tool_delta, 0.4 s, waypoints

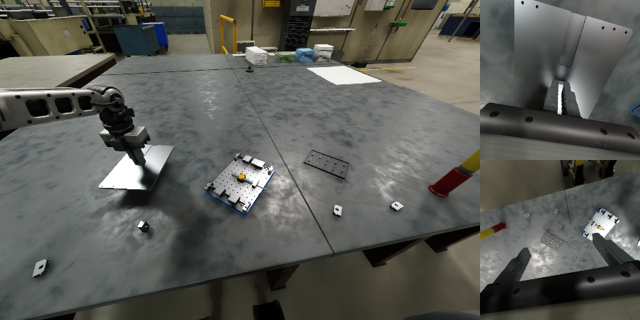R 265 -10 266, 0 100 -1, -98 0 -18, 110. L -334 377 408, 0 100 0, 100 0 -6, 8. Base. Head -10 42. Camera 448, 0 67 74, 100 0 0

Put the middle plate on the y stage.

R500500500500500500500 L543649492500500540493 B500500500
